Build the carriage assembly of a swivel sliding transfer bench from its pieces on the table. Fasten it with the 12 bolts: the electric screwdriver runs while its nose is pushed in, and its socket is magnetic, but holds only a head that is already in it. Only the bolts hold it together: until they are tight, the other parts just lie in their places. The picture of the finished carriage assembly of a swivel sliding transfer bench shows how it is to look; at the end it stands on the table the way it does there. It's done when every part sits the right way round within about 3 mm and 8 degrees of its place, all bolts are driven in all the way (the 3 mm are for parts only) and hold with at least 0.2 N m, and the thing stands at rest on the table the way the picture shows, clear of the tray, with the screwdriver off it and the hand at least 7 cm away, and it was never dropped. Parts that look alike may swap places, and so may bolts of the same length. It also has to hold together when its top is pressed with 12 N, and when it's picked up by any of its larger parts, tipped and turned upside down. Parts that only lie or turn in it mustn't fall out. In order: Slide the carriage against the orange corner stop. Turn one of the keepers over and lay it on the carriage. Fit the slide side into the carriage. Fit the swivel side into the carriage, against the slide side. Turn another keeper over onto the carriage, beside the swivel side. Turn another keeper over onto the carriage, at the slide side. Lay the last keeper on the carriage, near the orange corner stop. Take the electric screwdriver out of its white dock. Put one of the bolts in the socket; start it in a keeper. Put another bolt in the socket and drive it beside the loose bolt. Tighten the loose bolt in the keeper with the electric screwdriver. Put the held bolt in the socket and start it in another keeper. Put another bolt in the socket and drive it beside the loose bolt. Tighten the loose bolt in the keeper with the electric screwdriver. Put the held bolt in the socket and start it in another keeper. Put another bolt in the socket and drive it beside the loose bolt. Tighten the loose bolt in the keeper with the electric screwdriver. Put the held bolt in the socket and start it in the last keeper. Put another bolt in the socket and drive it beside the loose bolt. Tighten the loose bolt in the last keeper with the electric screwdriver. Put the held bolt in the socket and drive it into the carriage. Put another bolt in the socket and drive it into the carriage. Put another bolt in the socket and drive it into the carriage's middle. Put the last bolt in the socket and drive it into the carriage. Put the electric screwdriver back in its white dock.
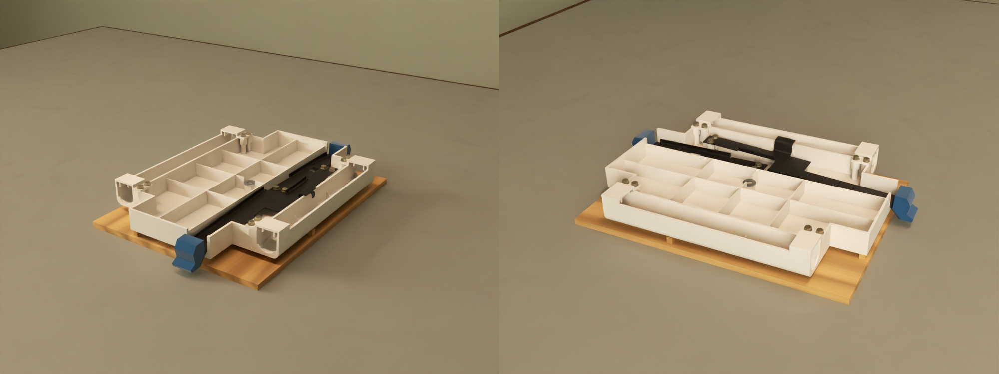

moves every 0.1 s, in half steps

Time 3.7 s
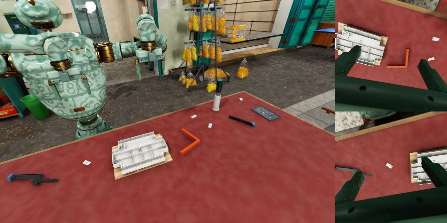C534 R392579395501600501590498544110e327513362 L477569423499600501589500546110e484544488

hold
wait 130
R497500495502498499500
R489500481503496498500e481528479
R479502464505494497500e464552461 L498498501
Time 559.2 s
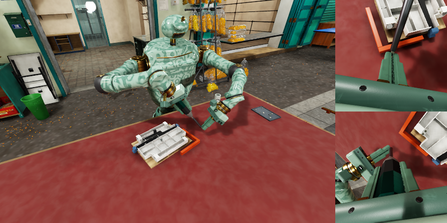C534 R518602395555583509416554510033e420570412 L539632397436576488480499598002e600584471

R504494502
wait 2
R501498502
hold
R501500502502502499500
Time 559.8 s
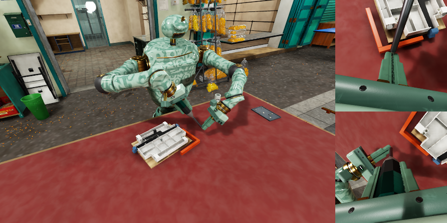C534 R518602395554583509416554510033e421570412 L539632397436576488480499598002e600584471

R501500502506508499500
R501500502512516500500
R499498503515524503500
R499498503518530503500
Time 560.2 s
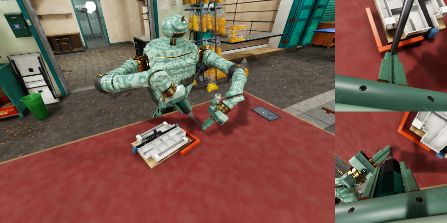C534 R518602395555583510418551527033e421570412 L539632397436576488480499598002e600584471

R499498503520530502500
R498498501520530502500
R500498500520530502500
R500496500520528502500
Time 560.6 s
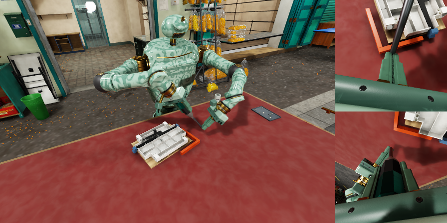C534 R519602395555583510426542553033e420569412 L539632397436576488480499598001e600584471

R501496502518528503500
R501496502518530503500
R498496501520530502500
R498498501520530502500
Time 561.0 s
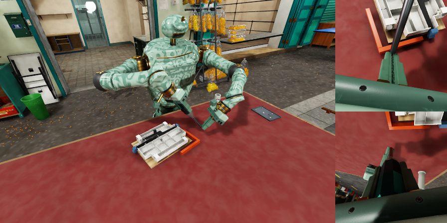C534 R519601395555583510438532571033e420567412 L539632397435575488480499598002e600584471

R498498501518528503500e498486501
R499496503518528503500
R499496503520530502500
R498496501520528502500
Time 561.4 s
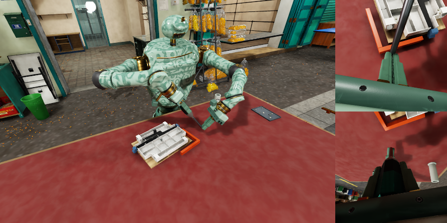C534 R520601395556582511458517589033e419565413 L539632397436575488480499598002e600584471

R498498501519528505500
R501498502516524504500
R501498502513518502500
R499496503507510500500
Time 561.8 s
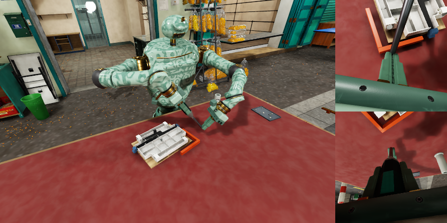C534 R520601395555582511473505596033e420564413 L539632397436576488480499598001e600584471

hold
hold
R498496501
hold
hold
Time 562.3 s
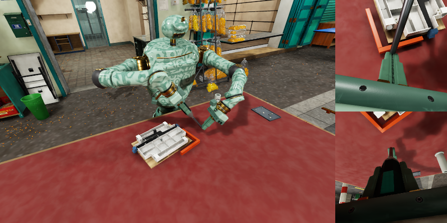C534 R520601395556582511473505596033e420564413 L539632397435575488480499598001e600584471

R499496503
hold
hold
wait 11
L498500501500500500514
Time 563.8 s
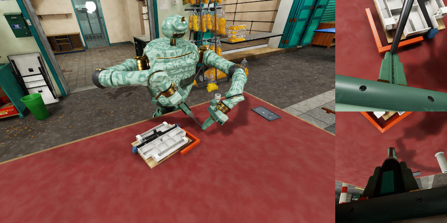C534 R520601395556582511473505596033e420563413 L539632397435575488480499598001e600584471

L498500501500500500508
hold
hold
hold
R497494502 L501500502
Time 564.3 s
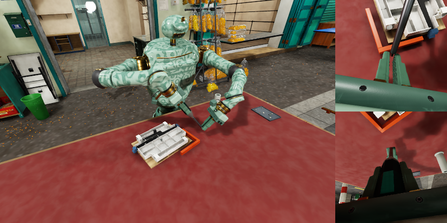C534 R520601395556582511473505596033e420563413 L538632397435575488480498598008e600584471

R497490502 L503504501
R491486501 L512506505495506499500
R486486496499500503500 L524508509490514494500
R476486491500500507500 L537510516481526490500
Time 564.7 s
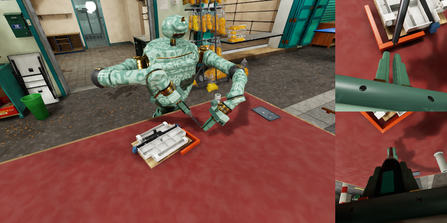C534 R518600394555583511473505596033e419563413 L541633397436576488483501599008e601585472

R468488484497500511500 L546510524472536488500
R461490476497500515500 L554508526469544486500
R457490469497500518500 L559506526465552483500
R456490468496500521500e505474501 L563508529464556482500
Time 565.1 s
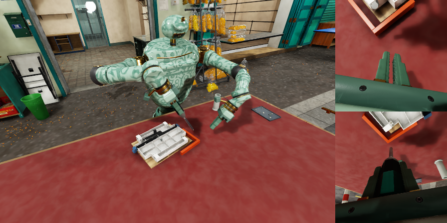C534 R510598389545589509473504596033e418560414 L553636403442581490520527594008e608587477

R455492470496500521500 L561506530467556482500e528500528
R453492467496500521500 L563506529467558482500
R452494465496500521500 L560502528468558484500
R452500465497502523500 L563506529469558483500
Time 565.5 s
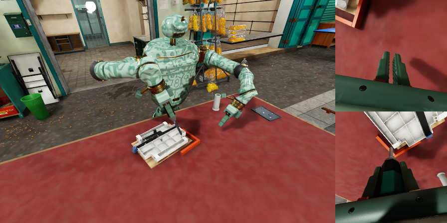C534 R499597381531595507472502596033e420555414 L567638409449586492561543567008e614588484

R453498467496500521500 L564502528469560483500
R453496470494500522500 L566500531471562482500
R453494470495500524500 L568500530474562483500
R457494469496500521500 L564502528475560484500
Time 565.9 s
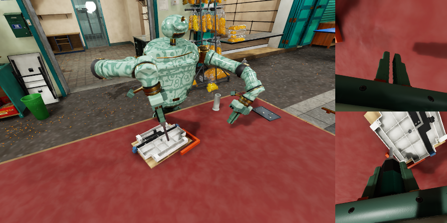C534 R489597374514599504473500596033e422552414 L582638415458590494588543522008e619589490

R460494470498500520500 L566504527475562484500
R464500474497500518500 L565502529477562483500
R474506478496500514500 L561502530479562484500
R482514485498500508500 L562504531479564484500
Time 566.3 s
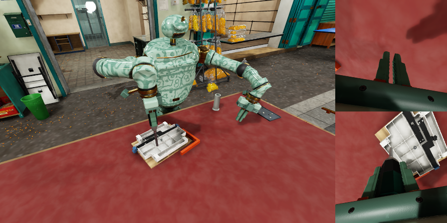C534 R481598368501600502473498596033e425551413 L597639421466594495591531471008e623590497

R489520493499500505500 L566506531480566486500
R495522499 L565506532482566485500
R498518501 L559504531484564484500
R498512501 L560506532485566486500
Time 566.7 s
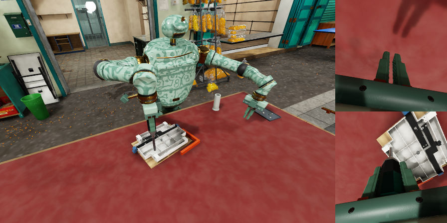C534 R480603366499600502473498596033e425554413 L611641428475597496567514427008e626592503

R499506503 L562508531486566487500
L563506529488564486500
R501498502 L565504529489566485500
L563504529490566487500
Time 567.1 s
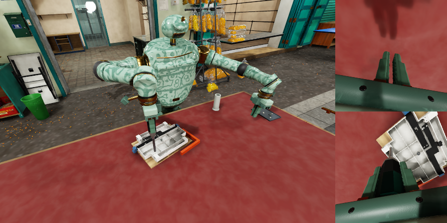C534 R480605366499600502473498596033e424554413 L625642434484599497523501403008e628593508

L564504530492566486500
L564502530492568486500
L564500530495568487500
L566500531497568488500
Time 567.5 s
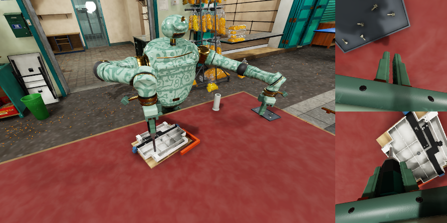C534 R480605366499600502473498596033e424554413 L639643441492600498472496404008e629594512

L564502530497568488500
L557502527498562489500
L550502522499552491500
L537502516500538493500
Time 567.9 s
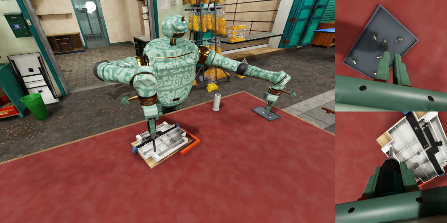C534 R480605366499600502473498596033e424554413 L652644446499600499431499427008e630595515

L524502509500526496500
L510500506501514497500
hold
L500498500499500498500
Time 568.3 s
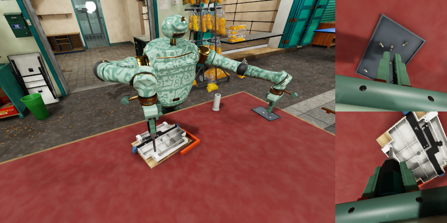C534 R480605366499600502473498596033e424554413 L655644448502600500423501436008e630595515

L500498500
hold
hold
hold
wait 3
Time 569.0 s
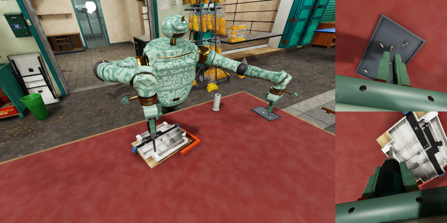C534 R480605366499600502473498596033e424554413 L655644448502600499423501436008e630595515

hold
hold
hold
hold
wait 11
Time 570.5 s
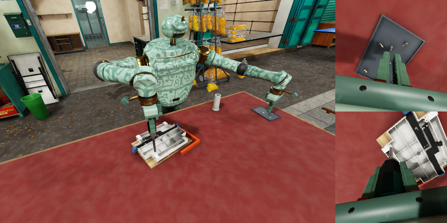C534 R480605366499600502473498596033e424554413 L655644447502600499423501436008e630595515

hold
hold
hold
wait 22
L499500503
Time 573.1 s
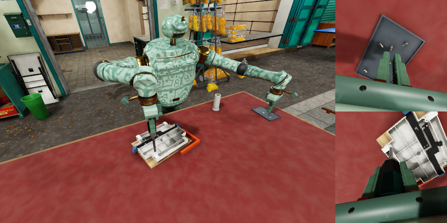C534 R480605366499600502473498596033e424554413 L655644447502600499423501436008e630595515

R499498503 L499506503
R499502503 L500512504499500503500
R498504501 L500518504
R498504501 L502518503
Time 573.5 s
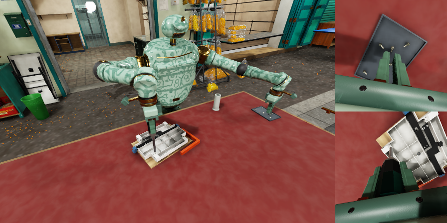C534 R480606366499600502473498596033e424555413 L655647448501600499423500436008e629596516

R498504501 L502514503
R498502501 L501510502
R498500501 L501508502501502502500
R499498503 L501504502
